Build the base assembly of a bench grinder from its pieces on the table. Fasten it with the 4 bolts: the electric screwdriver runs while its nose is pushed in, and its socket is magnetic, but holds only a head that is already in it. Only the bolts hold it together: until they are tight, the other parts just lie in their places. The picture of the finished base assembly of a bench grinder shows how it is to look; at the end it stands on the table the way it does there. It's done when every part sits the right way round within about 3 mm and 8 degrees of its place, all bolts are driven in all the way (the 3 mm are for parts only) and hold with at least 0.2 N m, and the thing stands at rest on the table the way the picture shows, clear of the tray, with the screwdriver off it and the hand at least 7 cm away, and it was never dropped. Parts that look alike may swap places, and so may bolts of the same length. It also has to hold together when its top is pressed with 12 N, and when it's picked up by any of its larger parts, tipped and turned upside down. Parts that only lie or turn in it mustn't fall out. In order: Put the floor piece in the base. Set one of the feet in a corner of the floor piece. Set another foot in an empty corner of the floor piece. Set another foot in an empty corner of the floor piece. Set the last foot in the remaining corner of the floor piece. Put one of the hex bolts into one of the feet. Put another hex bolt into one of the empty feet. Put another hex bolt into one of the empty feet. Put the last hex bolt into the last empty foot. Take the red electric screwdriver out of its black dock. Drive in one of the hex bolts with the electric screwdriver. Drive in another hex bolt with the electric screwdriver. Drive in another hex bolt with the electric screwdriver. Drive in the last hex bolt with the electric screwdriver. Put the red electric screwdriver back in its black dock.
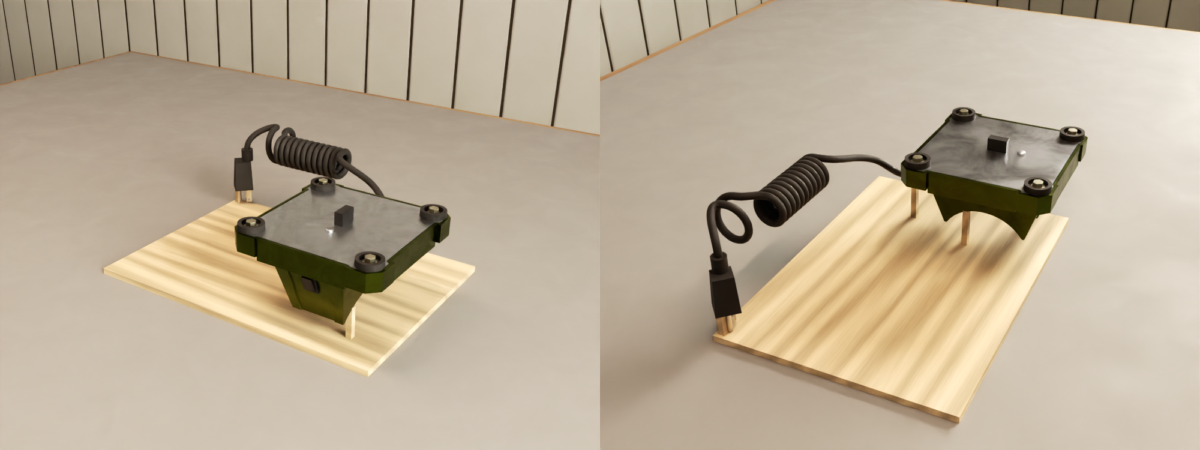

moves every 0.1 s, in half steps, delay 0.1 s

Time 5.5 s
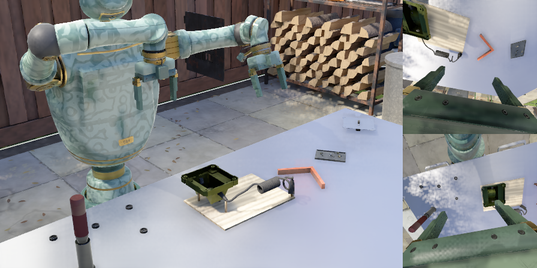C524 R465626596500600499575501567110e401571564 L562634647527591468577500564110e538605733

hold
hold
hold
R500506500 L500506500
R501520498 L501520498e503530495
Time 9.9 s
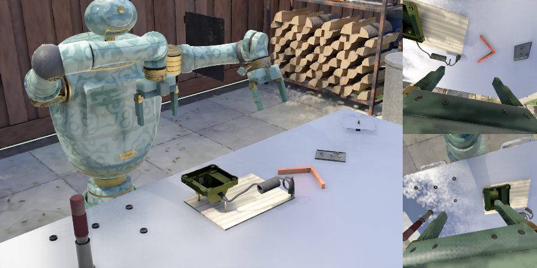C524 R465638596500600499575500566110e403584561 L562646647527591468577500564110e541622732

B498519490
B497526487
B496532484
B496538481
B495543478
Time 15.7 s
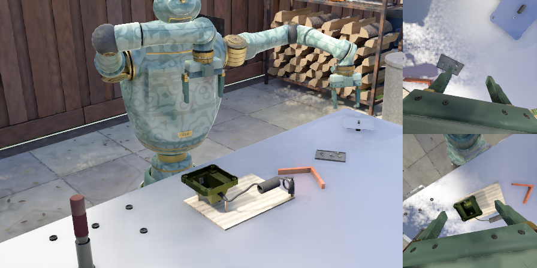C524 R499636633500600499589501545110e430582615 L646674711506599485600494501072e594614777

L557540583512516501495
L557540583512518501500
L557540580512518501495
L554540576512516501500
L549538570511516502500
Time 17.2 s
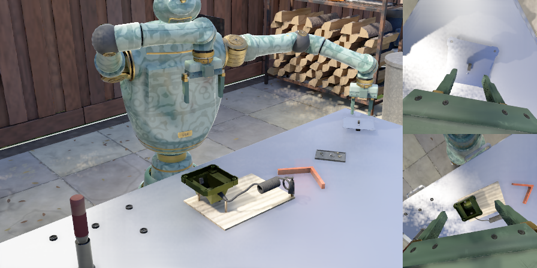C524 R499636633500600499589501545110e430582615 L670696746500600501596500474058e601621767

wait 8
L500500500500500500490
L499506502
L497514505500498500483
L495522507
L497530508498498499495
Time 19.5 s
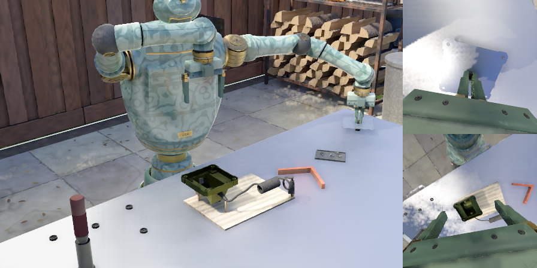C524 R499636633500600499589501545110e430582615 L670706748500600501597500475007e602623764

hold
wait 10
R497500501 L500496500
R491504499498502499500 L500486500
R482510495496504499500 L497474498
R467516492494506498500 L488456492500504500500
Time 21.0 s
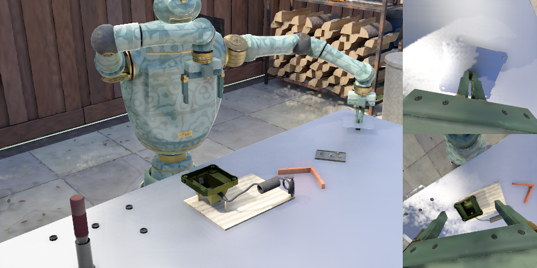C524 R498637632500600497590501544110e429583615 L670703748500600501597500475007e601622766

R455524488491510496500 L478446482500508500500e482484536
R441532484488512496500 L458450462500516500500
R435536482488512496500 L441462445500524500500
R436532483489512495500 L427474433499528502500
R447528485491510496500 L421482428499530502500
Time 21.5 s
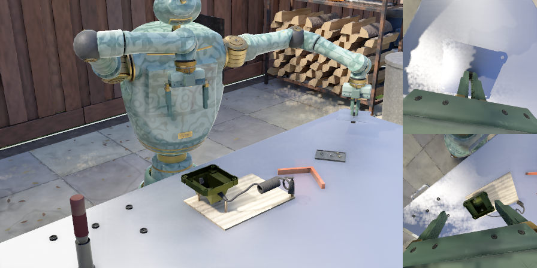C524 R483645628504599487594501534110e413587613 L657692736502600501591499460007e596617775

R460520487492510497500 L417484426499532502500
R472516491494506498500 L416482425499532502500
R479510495496504499500 L417480426499532502500e498500503
R485506497 L418480429501532503500
L421480428501532503500
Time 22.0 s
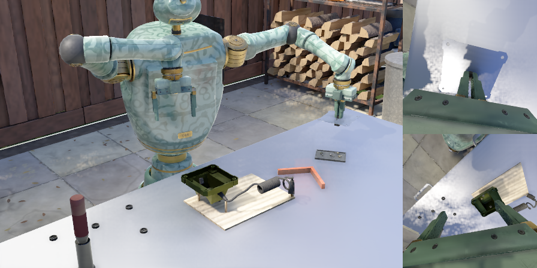C524 R476650626504598482596501529110e406589613 L635687716502600501576499435007e594615778

L421480428501534503500
L421480428499534502500
R499500502 L419478427499532502500
L420480423499532502500
L421482421501532503500
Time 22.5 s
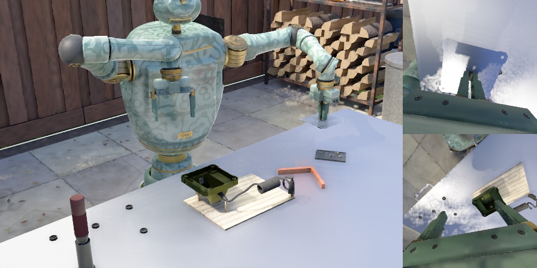C524 R476650626504598482596501529110e406589613 L613682697502600500553499415007e599617770

L420484423501532503500
L418484425499532502500
L417486423499532502500
L417488423500532500500e525528408
L418490425500532500500
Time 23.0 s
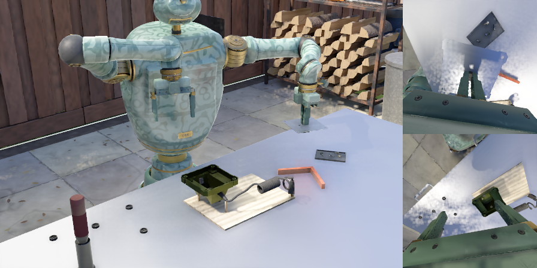C524 R476650626504598482596501529110e406589613 L590679676501600500526500403007e606625750

L420488426500530500500
L418492429499530502500e508520394
L418490429499532502500
L419490430499532502500
L421490428500532500500
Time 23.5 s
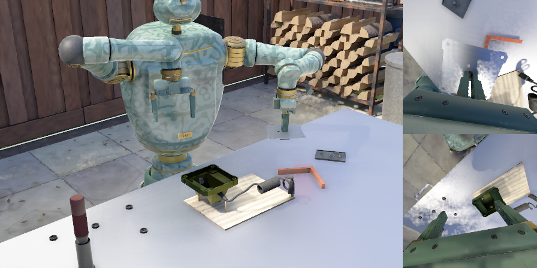C524 R476650626504598482596501529110e406589613 L568676657501600500497500400007e607630721

L421494428500532500500
R500500500 L422498430499532502500
L421498428497530501500
L419496427497530501500
L419498427499532502500
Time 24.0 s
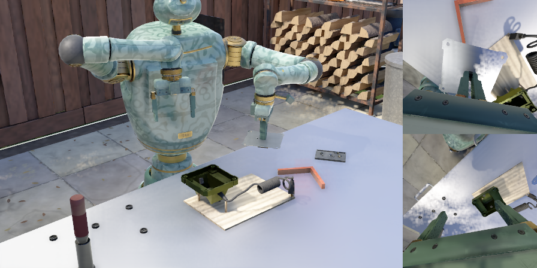C524 R476650626504598482596501529110e406589613 L545676638501600500468500405007e596632692

L423500428499532502500
L422500427497532501500e428516421
L417498426497530501500
L418498425499530502500
L421498424499532502500
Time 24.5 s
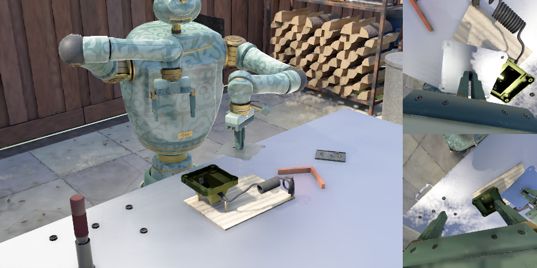C524 R476650626504598482596501529110e406589613 L523676619501600500442501419007e576634671

L424498426497530501500
L430498432497528501500
L439498444497524501500
L451500454497520501500
L465504466497514501500e445512484
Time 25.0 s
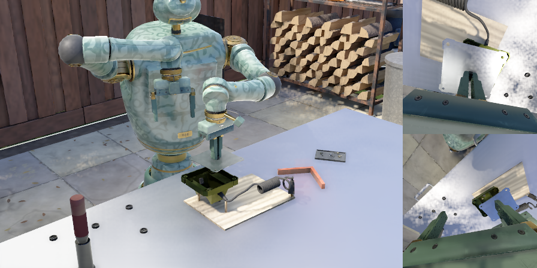C524 R476650626504598482596501529110e406589613 L504675603501600500424501435007e552634659

L475508476499510502500
L487512487
L496510495499502502500
L501506498
hold
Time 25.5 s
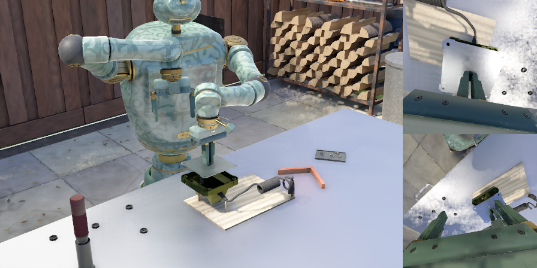C524 R476650626504598482596501529110e406589613 L501678600500600499421500439007e546636658

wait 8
L499498502
hold
hold
hold
hold
hold
hold
L502502501
L502508501498500499500
L502518501497500498500
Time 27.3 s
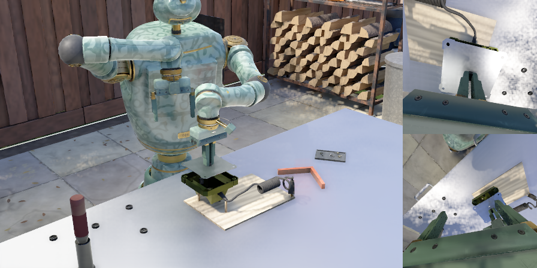C524 R476650626504598482596501529110e406589613 L501678600500600499421500439007e547637658

L502528501497498498500
L502534501497498498500
L501530503
L501522503
L502514501
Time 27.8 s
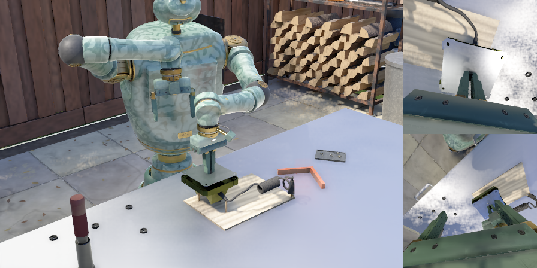C524 R476650626504598482596501529110e406589613 L501686600502600497421499439007e547642660

L502508501
hold
hold
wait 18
L498500499
L498502499
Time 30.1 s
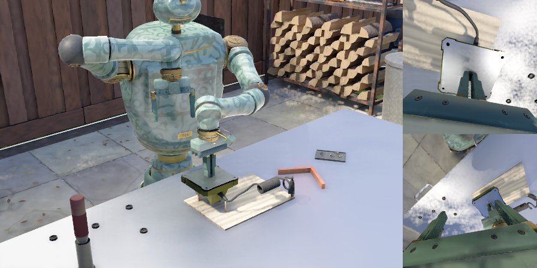C524 R476650626504598482596501529110e406589613 L501688600502600497421499439007e547643660

L499502502
hold
L498502503
L497502505
L495500507
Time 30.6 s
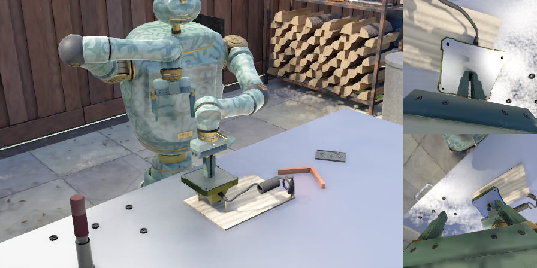C524 R476650626504598482596501529110e406589613 L501689600501600497421499439007e547644660

L498500506
L499500504
L501500506
L504500505
L504500505
L504500505501500498500
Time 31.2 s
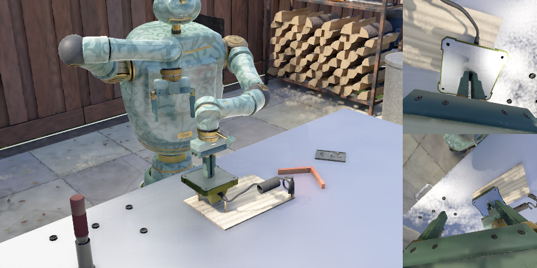C524 R476650626504598482596501529110e406589613 L501689601501600497421499439007e548644660

L504502505
L503502502502500497500
hold
L501500503503502499500
L499502502
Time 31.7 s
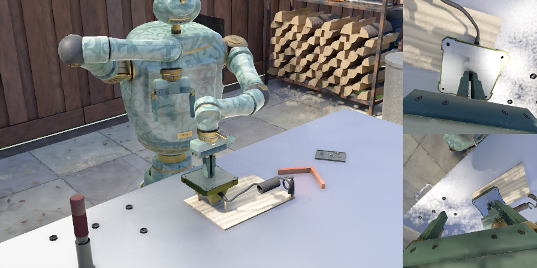C524 R476650626504598482596501529110e406589613 L501689601502600498421500439007e547643660

hold
L499500502
hold
L500500500
hold
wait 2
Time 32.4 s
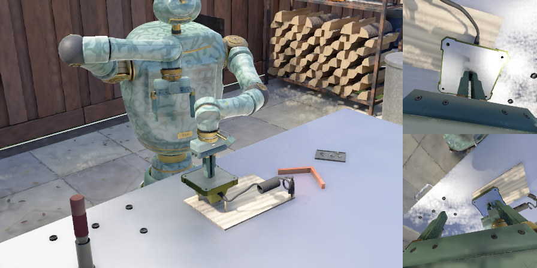C524 R476650626504598482596501529110e406589613 L501689601502600499421501439007e546643660

hold
Le506490499
hold
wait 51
L502502501500498500514
L502502501500498500511
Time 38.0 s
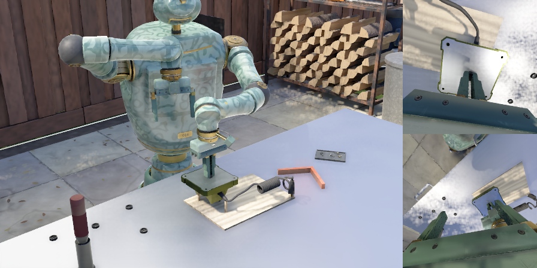C524 R476650626504598482596501529110e406589613 L501689601502600498421501439007e547642659

hold
L499498502
R497500501500502500497 L499496502
R495508497 L499488502
R488518492503504499494 L502478504
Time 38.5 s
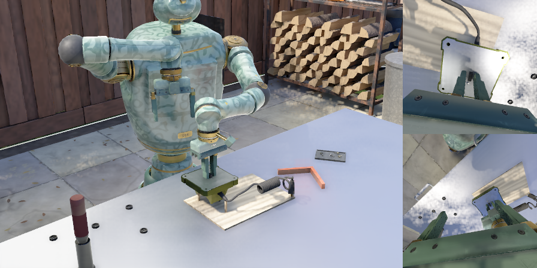C524 R475650626504598482596501528107e405589613 L501689601502600499421501439018e547642659

R479530485506506499500 L514468512500494500500
R469542478507508500490 L529464525501488503500
R460554470507510500500 L548474540501478506500
R453564465510512500488 L564486556502472508500
R450572460512512501500 L573494567503468507500
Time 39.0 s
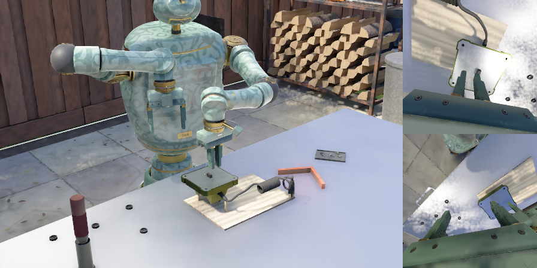C524 R468661620503599488598499521079e395599612 L509682607500600498429498430018e562639664

R449576458512514501489 L577496575504464508500
R446576458512514501500 L579494576506464509500
R446576458512514501488 L579494576506464509500
R446578458513514502500 L577494575506464509500
R449578458513514502490 L578494573507464507500e570498585
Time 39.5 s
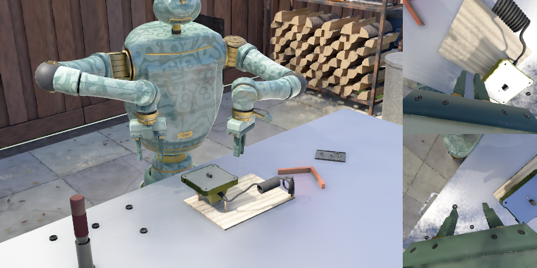C524 R454682609502600500600498509056e382612615 L531680625492600499455495411018e588638683

R452574460511514502500 L576494569507466507500
R453568465509514504493 L572494561507468507500
R459558472508512503500 L559496552505474506500
R465546476506508502497 L547498542507478505500
R474536485504506501500 L535498534505484503500
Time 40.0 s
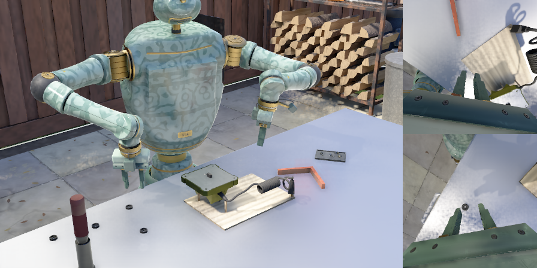C524 R442700599501599510600500497036e379620616 L550679640486599500482497402018e600636702

R484530489503504499500 L526498525503488502500
R492522494502502501500 L518498517502490501500
R497514498 L510498510502494501500
hold
hold
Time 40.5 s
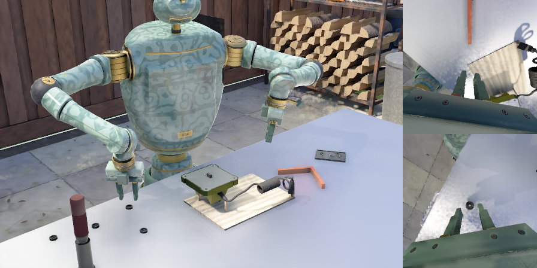C524 R439707597500599513600500494036e379622616 L556679644484599501491499400018e603635708

hold
hold
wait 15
R499500502500500500503
R499506502
R499516502500500500493
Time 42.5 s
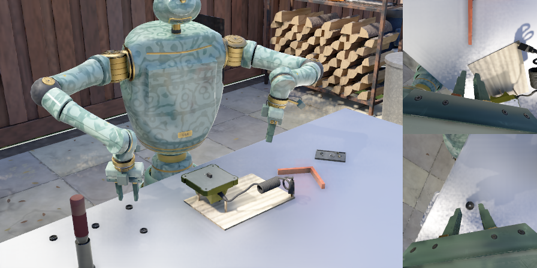C524 R439707597500599512600500494039e379623616 L555679644484599501491500400018e603635708

R500524500
R499530502
R499526502
R499518502
R499508502
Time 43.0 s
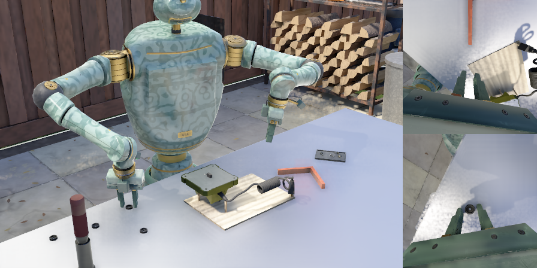C524 R439714597500599513600500494032e381626615 L555679644484599501491500400018e603635708

hold
R500500500500500500468
hold
hold
hold
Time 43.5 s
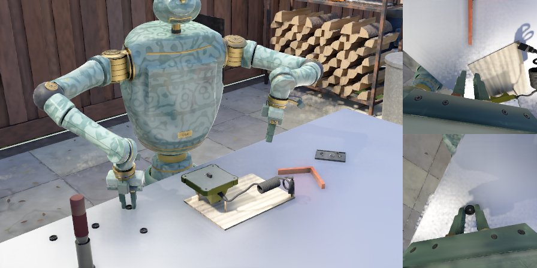C524 R438714597500599513600500494022e381626615 L555679644484599501491500400018e603635708

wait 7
R499494502
R501486503
R506472502
R512456501500502500500
R525446505500504500500
R546442510500504500500
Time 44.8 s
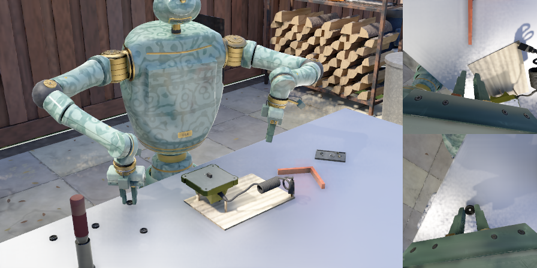C524 R440707597501599512600500493022e380622615 L555679644484599501491500400018e603635708

R563438511500506500500e538470480
R571434513500506500500 L502500501
R577436514500506500500
R585444515500508500500
R589458515500508500500
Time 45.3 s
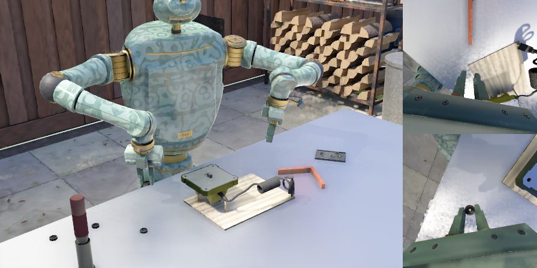C524 R459691601501599512599501488022e393615609 L556679644484599501491500400018e603635708

R589470515501506498500
R579482516501506498500
R567490515
R556496514498504499500
R541500511
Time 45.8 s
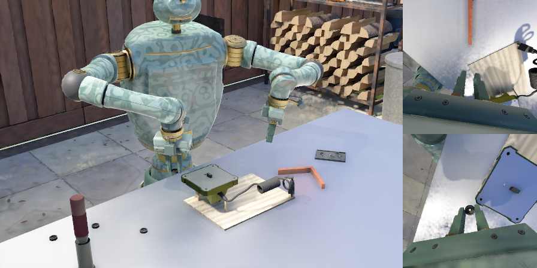C524 R480685604501599512598501483022e411614605 L556679644484599501491500400018e603635708

R525504505
R512508504501500498500
R503510502
hold
hold
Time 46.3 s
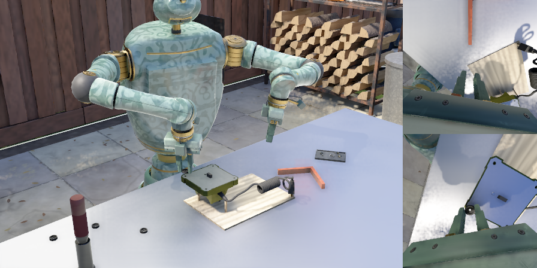C524 R485687605502599512598500481022e414615605 L556679644484599501491500400018e603635708

hold
hold
hold
hold
hold
hold
hold
hold
R500498500
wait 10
R499504502
R498512499
R498516499
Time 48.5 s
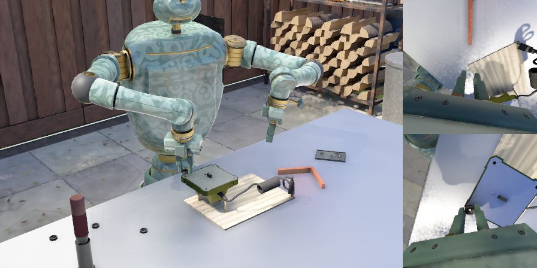C524 R485687605502599512598500482022e414616605 L556679644484599501491500400018e603635708

R500514500
R502508501
hold
R499500502
hold
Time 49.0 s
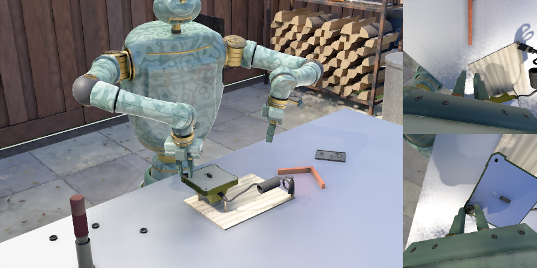C524 R485690605502599512598500481022e414617605 L556679644484599501491500400018e603635708

hold
hold
hold
R499500502
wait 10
R499500502500500500514
R499500502500500500509
R499498502
R497490501
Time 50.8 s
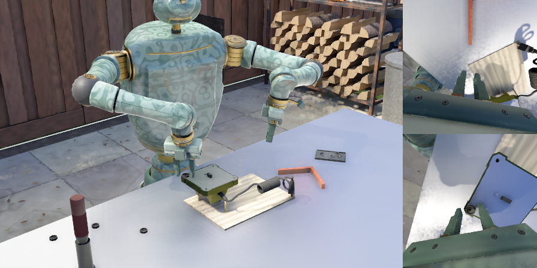C524 R485690605502599512598500481031e414617605 L556679644484599501491500400018e603635708

R496482499500502500500
R484480491500504500500 L499498502
R466482482500506500500
R444496471500508500500
R428514463500512500505
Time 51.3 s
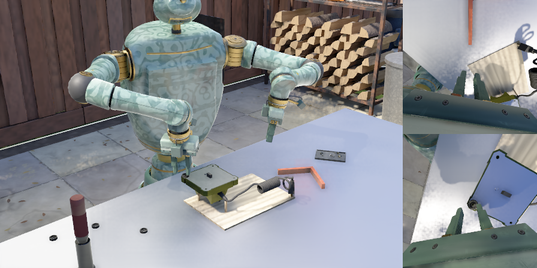C524 R480686603503599512598500478031e407615606 L556679644484599501491500400018e603635708

R417524458500514500500
R412526454499514502497
R411526453499514502500
R411528456500516500500
R411526456500516500500
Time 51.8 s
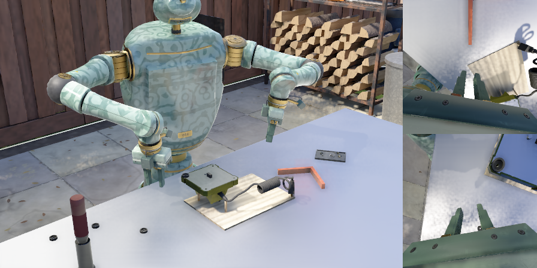C524 R457693591504599512594500466033e389619611 L556679644484599501491500400018e603635708

R411524456499514502500
R413524457499514502500
R415526458500514500505
R419524459500514500500
R423520464500514500497
